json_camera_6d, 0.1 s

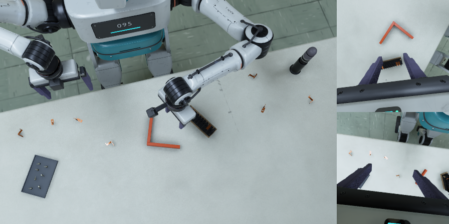R -326 -71 1059, 0 28 96, 97 -21 6, 128. L 25 18 1116, 0 29 96, -62 -75 23, 64. Base. Camera 1278, 1 -28 -96
{"right": {"position": [-0.326, -0.071, 1.059], "rotation": [-0.223, -0.937, 0.270, 0.975, -0.214, 0.063], "gripper": 0.128}, "left": {"position": [0.025, 0.018, 1.116], "rotation": [-0.781, 0.597, -0.181, -0.624, -0.747, 0.229], "gripper": 0.064}, "base": [0.000, 0.000, 0.000]}

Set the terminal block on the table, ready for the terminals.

{"right": {"position": [-0.326, -0.071, 1.060], "rotation": [-0.223, -0.937, 0.270, 0.975, -0.213, 0.064], "gripper": 0.128}, "left": {"position": [0.048, 0.020, 1.144], "rotation": [-0.936, 0.339, -0.093, -0.351, -0.896, 0.271], "gripper": 0.064}, "base": [0.000, 0.000, 0.000]}
